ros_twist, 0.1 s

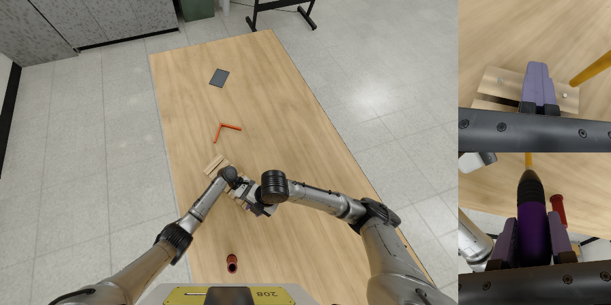R 246 -92 989, -28 20 -94, -56 -83 -1, 31. L 300 -117 823, -53 -73 -43, -81 59 0, 0. Base. Head 0 69. Camera 216 0 1615, 37 0 -93, 0 -100 0

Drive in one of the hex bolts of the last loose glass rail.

right_twist: {linear: {x: 0.010, y: 0.010, z: -0.004}, angular: {x: 0.00, y: 0.00, z: 0.00}}
right_gripper: {position: 0.000}
left_twist: {linear: {x: 0.000, y: 0.000, z: 0.000}, angular: {x: 0.00, y: 0.00, z: 0.00}}
left_gripper: {position: 0.000}
cmd_vel: {linear: {x: 0.000, y: 0.000}, angular: {z: 0.00}}
head: {pan: 0.00, tilt: 0.00}
